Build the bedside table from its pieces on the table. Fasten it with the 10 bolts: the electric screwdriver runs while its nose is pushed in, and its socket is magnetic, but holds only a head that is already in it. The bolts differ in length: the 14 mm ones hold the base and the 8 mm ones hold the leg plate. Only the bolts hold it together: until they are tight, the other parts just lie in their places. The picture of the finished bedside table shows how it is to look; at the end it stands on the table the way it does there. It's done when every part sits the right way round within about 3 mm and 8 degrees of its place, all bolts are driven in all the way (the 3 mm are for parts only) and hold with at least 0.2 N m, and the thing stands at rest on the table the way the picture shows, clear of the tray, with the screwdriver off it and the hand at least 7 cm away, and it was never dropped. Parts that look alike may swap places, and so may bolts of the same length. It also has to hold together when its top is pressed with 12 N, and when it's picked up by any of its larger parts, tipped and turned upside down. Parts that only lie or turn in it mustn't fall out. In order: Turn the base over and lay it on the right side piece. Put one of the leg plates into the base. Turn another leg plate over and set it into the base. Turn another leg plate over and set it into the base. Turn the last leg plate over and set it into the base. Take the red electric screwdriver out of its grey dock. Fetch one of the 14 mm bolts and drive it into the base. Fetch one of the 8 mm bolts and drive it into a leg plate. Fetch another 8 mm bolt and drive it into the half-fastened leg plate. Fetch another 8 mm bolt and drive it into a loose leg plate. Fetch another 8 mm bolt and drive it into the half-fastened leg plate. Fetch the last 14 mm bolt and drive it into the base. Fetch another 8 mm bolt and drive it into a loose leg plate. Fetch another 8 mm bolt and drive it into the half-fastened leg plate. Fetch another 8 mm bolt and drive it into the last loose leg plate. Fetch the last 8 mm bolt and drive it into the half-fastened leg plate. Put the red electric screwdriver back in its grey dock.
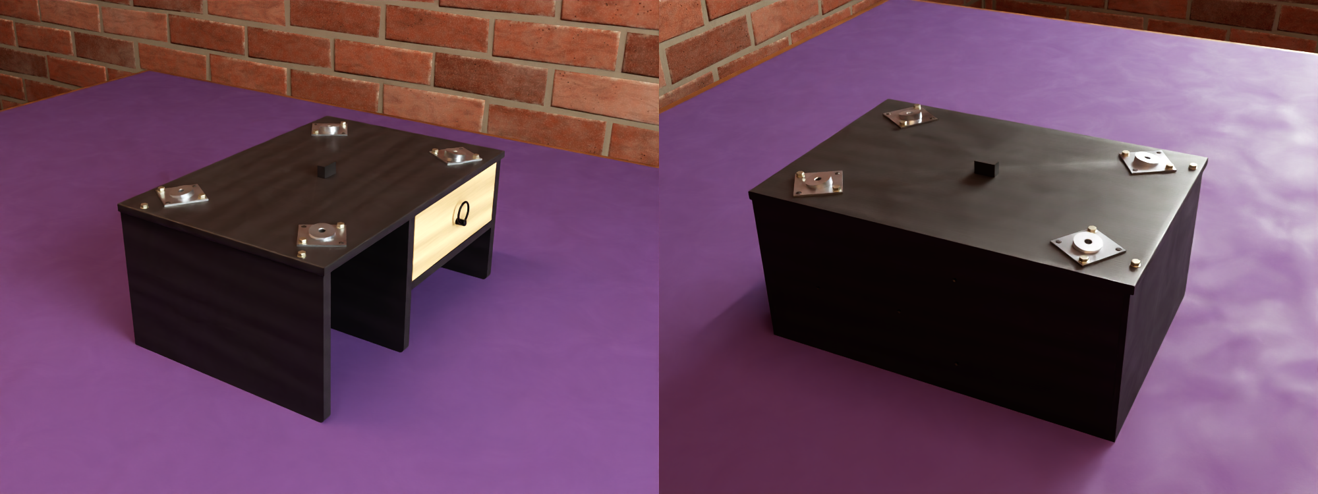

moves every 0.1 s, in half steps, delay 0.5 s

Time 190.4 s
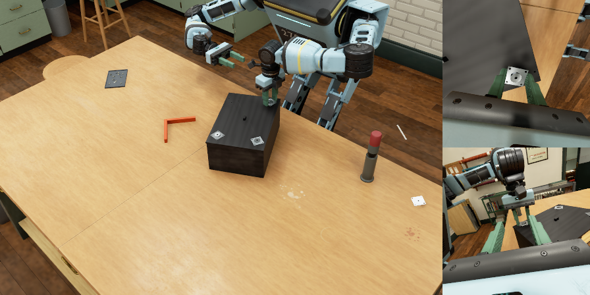C542 R503736640570500429429500430048e458742756 L531763608500600500577500564036e598698571

hold
hold
hold
hold
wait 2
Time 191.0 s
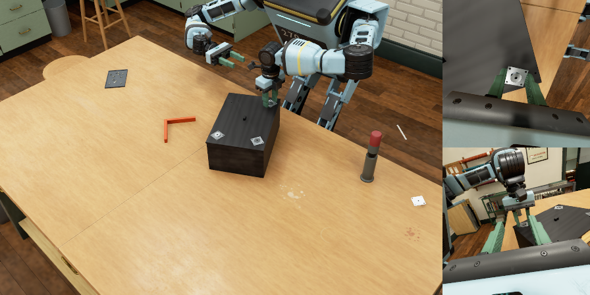C542 R503736640570500429429500430048e458742756 L531764608500600500577500564036e598699571

hold
L500502500500500500515
L500502500500500500509
hold
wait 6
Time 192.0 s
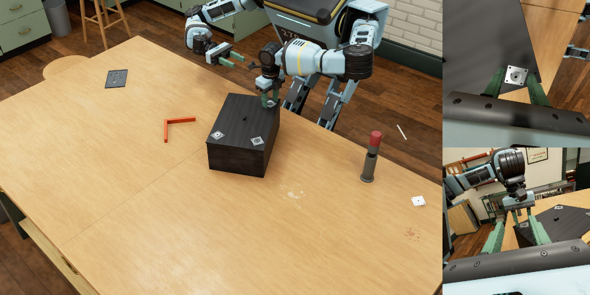C542 R503736640570500429429500430048e458742756 L531764608500600500577500564045e598699571

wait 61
L500496500
L500490500500500500505
L501474491
L499460478500496500500e513476501
Re497498498 L503452460500492500500
L507446441500490500500
L515448428500488500500
L524458417500486500500
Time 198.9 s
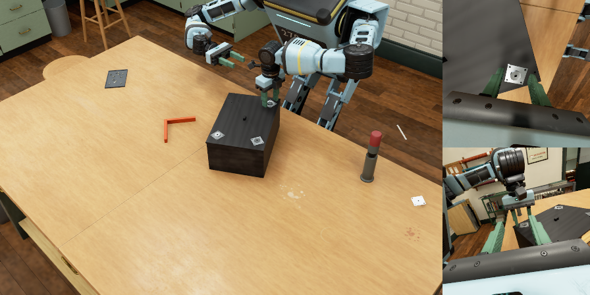C542 R503736640570500429429500430048e458742756 L531761607500600500577500564050e598697571

L531466412500486500500
L540472410500486500500
L546478411498486499500
L549486413498486499500e555500498
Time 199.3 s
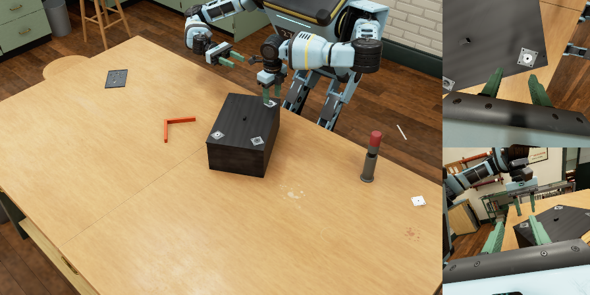C542 R503736640570500429429500430048e457742756 L533750595500600500572500569050e606693570

L553492418500486500500
L558494423500484500500
L561496425498484499500
L566502428498486499500
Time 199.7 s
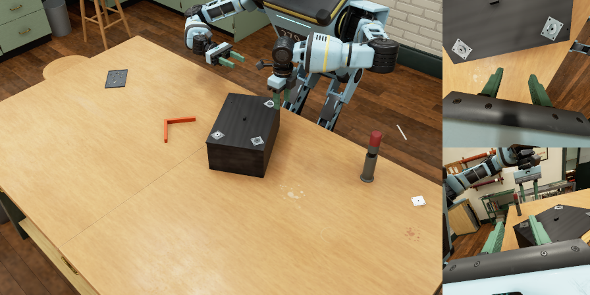C542 R503736640570500429429500430048e457742756 L542744576500600500564500577050e618693569

L570506430500486500500e554510507
L571510431500486500500
L571512431500486500500
L573516432498486499500
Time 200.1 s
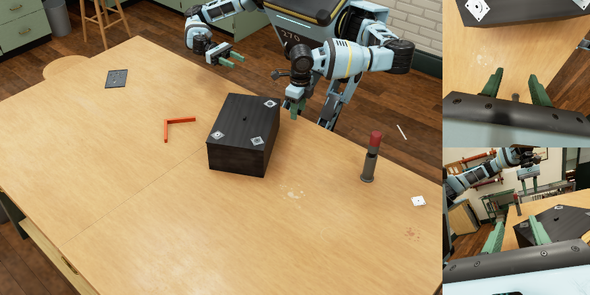C542 R503736640570500429429500430048e457742756 L554742558500600500555500584050e630695569

L576522434498486499500e542512508
L579522437500486500500
L580524443500486500500
L582530448500486500500
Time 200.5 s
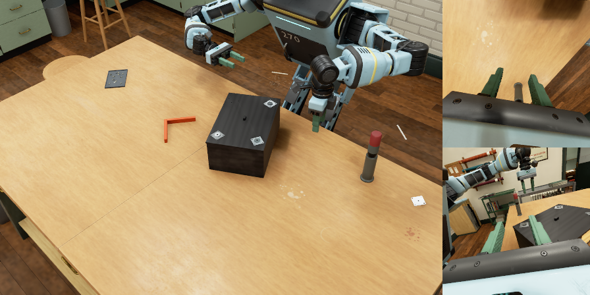C542 R503736640570500429429500430048e457743756 L570744543500600501545500589050e641698570

L579528449498486499500
L577532448498486499500
L577536453500486500500
L583540458500484500500
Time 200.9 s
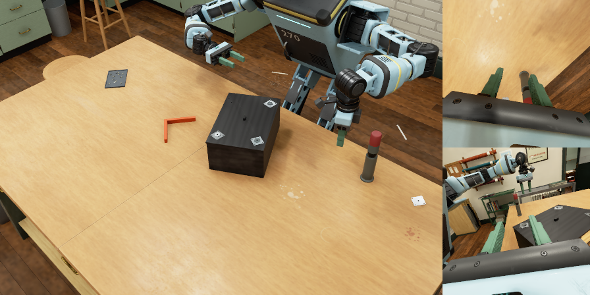C542 R503736640570500429429500430048e457742756 L587749529500600501536499593050e650701572

L585542462498484499500
L585544467498486499500
L583548470500486500500
L581552473500486500500
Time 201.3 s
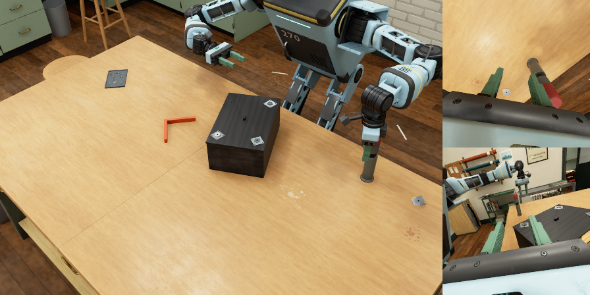C542 R503736640570500429429500430048e457742756 L605756518500600501525499597050e657705575

L578556479498486499500
L576558485498486499500
L572558492500486500500
L566560495500488500500
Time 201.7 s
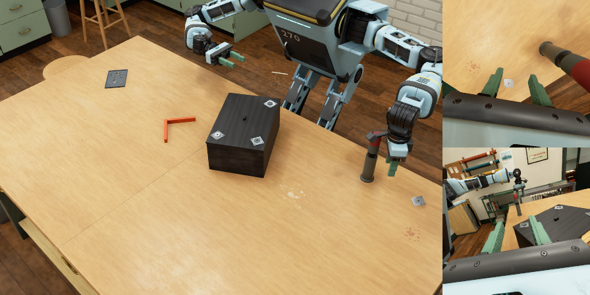C542 R503736640570500429429500430048e457742756 L624766511500600501514499599050e662709577

L550556497500490500500e505504503
L534548502500494500500
L514532499
L504522500
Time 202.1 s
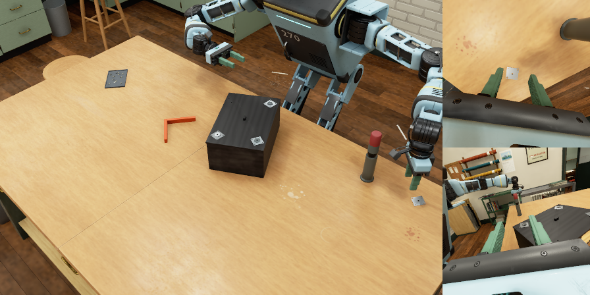C542 R503736640570500429429500430048e457742756 L641779507500600501503499600050e666712579

L498510499
L500504500498498499500
L500500500
L500498500500500500500
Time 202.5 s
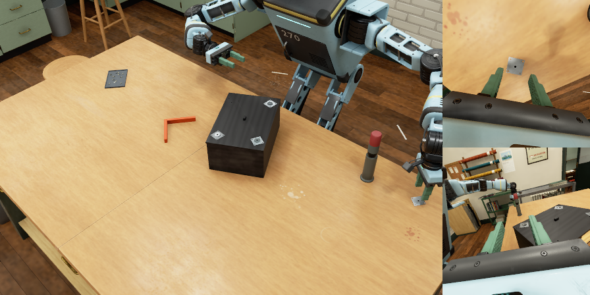C542 R503736640570500429429500430048e457742756 L649789507500600501498499600050e666714579

hold
hold
hold
hold
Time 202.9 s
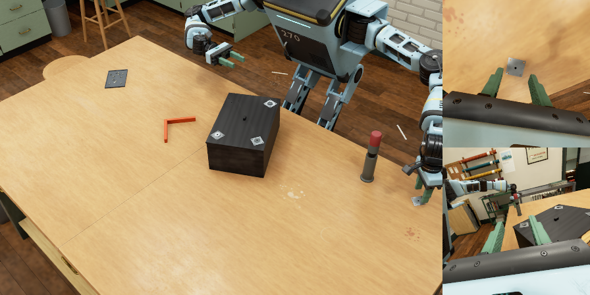C542 R503736640570500429429500430048e457742756 L649791507500600500498500600050e666714579

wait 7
L500504500
L500510500
L501518498
L499524497
L499526497
L501524498
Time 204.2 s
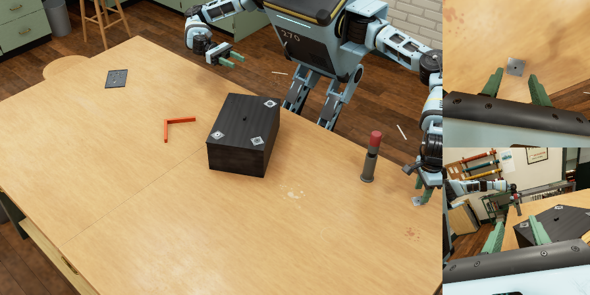C542 R503736640570500429429500430048e457742756 L649791507500600500498500600050e665714579

L500518500
L500512500
L500506500
hold
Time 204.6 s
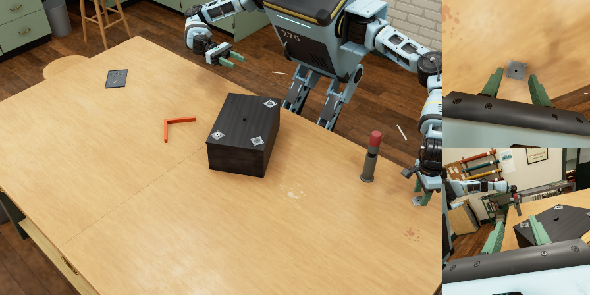C542 R503736640570500429429500430048e457742756 L648796507500600501498499600050e663715578

L498502499500498500460
L498502499500500500460
L500502500500500500460
L502502501500500500490
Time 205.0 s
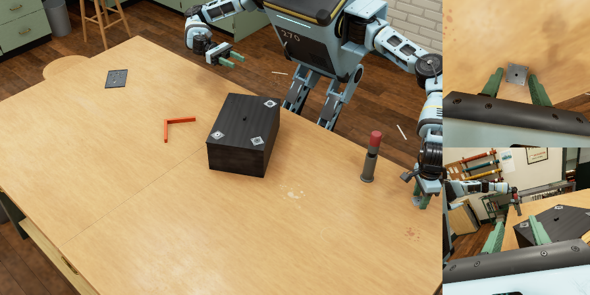C542 R503736640570500429429500430048e457742756 L649798507500600500498500600050e662716577

L502502501500500500490
L500502500500500500490
hold
hold
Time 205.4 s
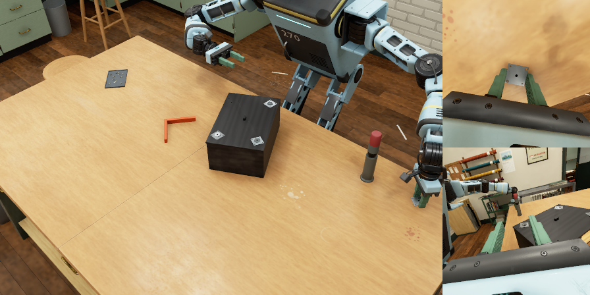C542 R503736640570500429429500430048e457742756 L648798506500600500497500600036e662716577

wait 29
R500500500500500500505
R502500497503500495500 L500498500
R506500494509498489497 L500492500
R512502488518498478500 L496478500502500501500
R518502481528500465500 L487462502505502503500
R524504475534500458500 L469448501508506507500
R528504472537498452500 L451440501511510513500
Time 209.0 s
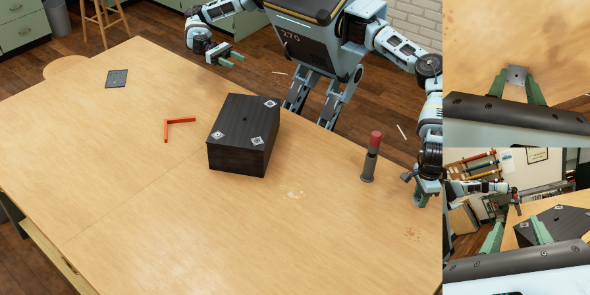C542 R503736640570500429429502430053e457742756 L648798507500600500497500600036e662716577

R527506470540496449500 L435434503516512516500
R527506470541496450500 L426428507518512517500
R529504471541496450500e496496463 L417428514518514520500
R529502471541494450500 L416434520517514522500
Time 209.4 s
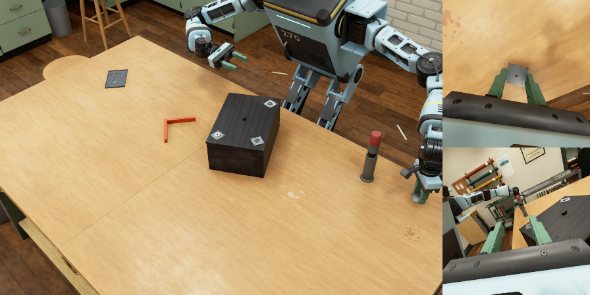C542 R507736636571497429434532432050e457743751 L645791507497600503499497600036e663714577

R529500471541494450500 L415438526516512524500
R531500472540492449500 L413440532517512522500e476482490
R530498473537492452500 L413444537516514524500
R528498472535492456500 L415448541515514523500
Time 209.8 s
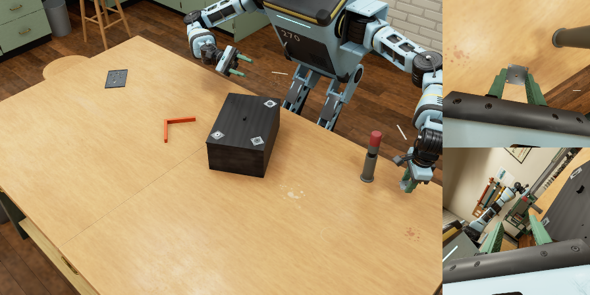C542 R514737629570491430456573447050e456744743 L629775508485597516510485598036e656712574

R528496472529494466500 L419452547515512523500
R528496472518496478500 L420458553515510525500
R520496477510498487500 L419460559515510525500
R514500485 L418460560515512525500
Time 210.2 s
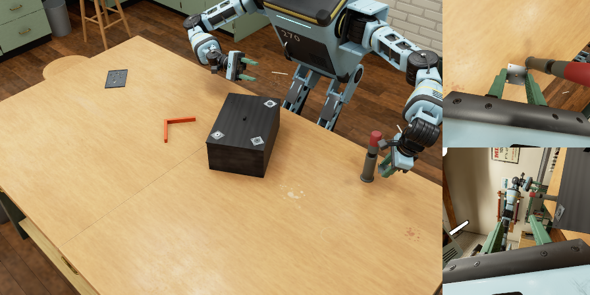C542 R520737623570485430492596472050e457745734 L610762515471591530523477594036e650708572

R507500492 L417460565512512526500e503496502
L419464566512510526500
L424470569514508527500
L427476573513508529500
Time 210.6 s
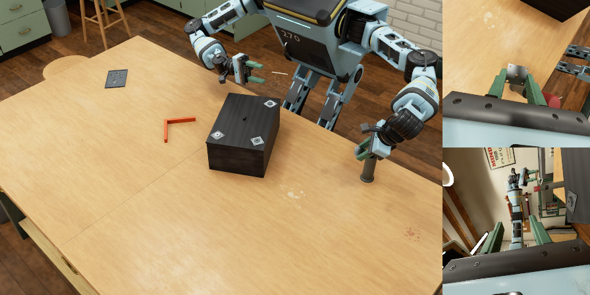C542 R526737617570483430512599488050e458747727 L592752526458581542536472589036e650708572

L429476577511508528500
L431478580511508528500
L435480582511506528500e510506503
L441484584510504529500
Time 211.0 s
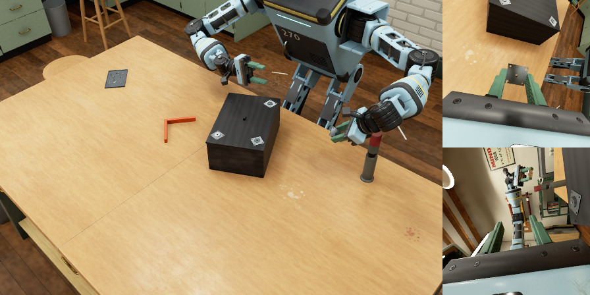C542 R527737616570483430512599488050e459746726 L574745541448567553549472583036e651708572

L445484586510506529500
L445488588510506529500
L447492589510504529500
L450496592510502529500e497512498
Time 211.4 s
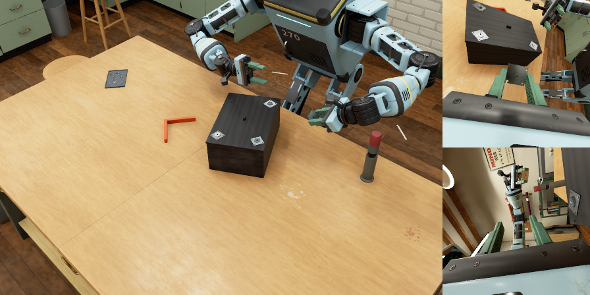C542 R527737616570483430512599488050e459746726 L559740559440550562559476577036e652710572

L455496592510502529500
L458496591509502528500
L463498590509502528500
L467500587510500527500
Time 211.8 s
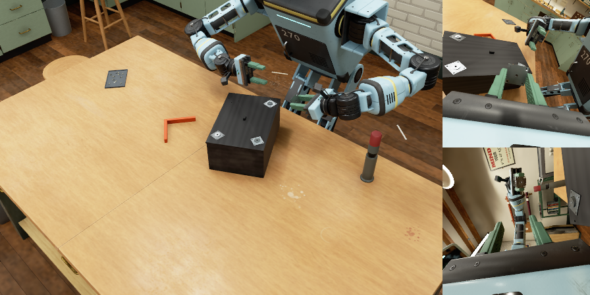C542 R527736616570483430512599488050e459746726 L547737578433531568567485573036e653714573

R500500500 L475502569507500520500
L487502546504500514500
L493502524502500508500
hold
